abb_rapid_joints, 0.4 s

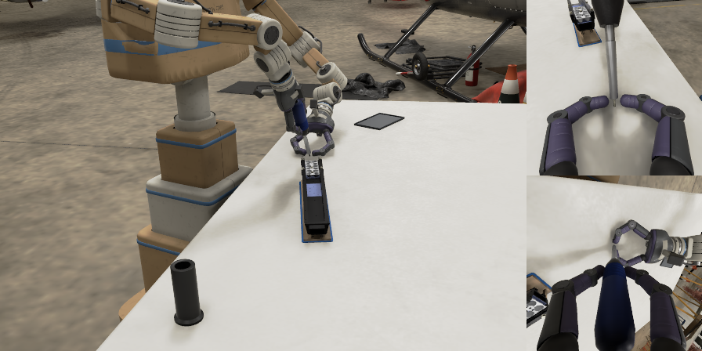R joints 84 26 -98 96 -50 4 60, 395 -49 112, 0 53 -85, -15 84 52, 26, tips 0 -21 145, 0 21 146. L joints 32 25 -58 78 -39 3 115, 386 6 7, 16 -85 -50, -98 -18 0, 14, tips 0 16 130, 0 -15 130. Torso joints 498. Base. Camera 1108 -1338 558, -51 78 -37, 85 53 -6
T_ROB_R: MoveAbsJ [84.4,25.9,-98.1,95.8,-49.9,3.8,59.9], vmax, fine, tool0;
T_ROB_R: g_MoveTo 25.9;
T_ROB_R: Set_thumb [0.0,-21.3,145.4];
T_ROB_R: Set_index [0.0,21.3,146.2];
T_ROB_L: MoveAbsJ [32.4,24.6,-57.7,77.7,-39.2,3.2,114.7], vmax, fine, tool0;
T_ROB_L: g_MoveTo 14.4;
T_ROB_L: Set_thumb [0.0,16.2,130.1];
T_ROB_L: Set_index [0.0,-14.9,130.2];
Set_torso [497.9];
Set_base [0.0,0.0,0.0];

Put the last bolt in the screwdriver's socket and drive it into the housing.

T_ROB_R: MoveAbsJ [85.5,26.7,-97.6,96.8,-51.1,4.6,60.5], vmax, fine, tool0;
T_ROB_R: g_MoveTo 11.2;
T_ROB_R: Set_thumb [0.0,-5.5,139.4];
T_ROB_R: Set_index [0.0,-2.6,136.4];
T_ROB_L: MoveAbsJ [32.3,24.6,-57.7,77.7,-39.2,3.1,114.7], vmax, fine, tool0;
T_ROB_L: g_MoveTo 14.2;
T_ROB_L: Set_thumb [0.0,15.8,130.1];
T_ROB_L: Set_index [0.0,-15.0,130.2];
Set_base [0.0,0.1,0.0];
